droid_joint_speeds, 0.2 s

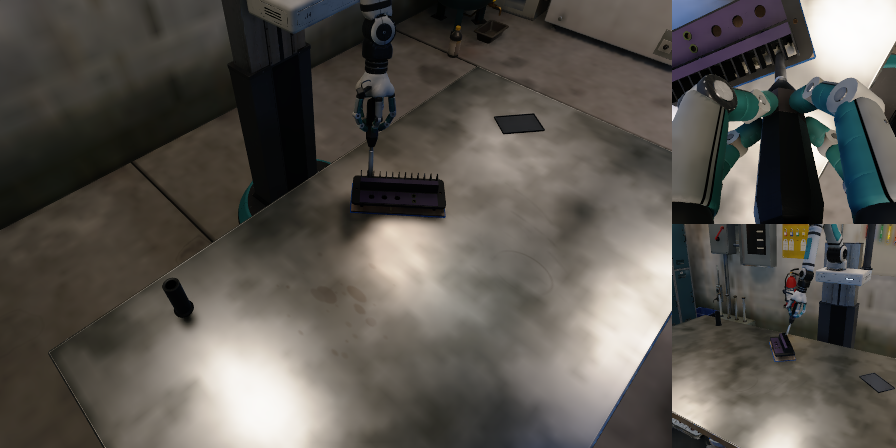R joints 9 32 131 -69 12 -85, 475 -113 201, 17 -23 -96, -78 56 -27, 26, tips 0 -21 144, 20 -7 145, 12 16 145, -13 17 145, -21 -7 145. Torso joints 832. Base. Camera 1103 -917 973, -45 47 -76, 73 69 -1

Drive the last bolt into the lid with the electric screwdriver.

[0.18, 0.02, -0.21, 1.77, 0.04, -1.92, 0.93, 0.000, -0.005, 0.002, 0.000, 0.000, 0.000, 0.000, 0.000, 0.000, 0.000, 0.000, 0.000, 0.000, -0.004, 0.005, 0.000, 0.000, 0.000, 0.00]
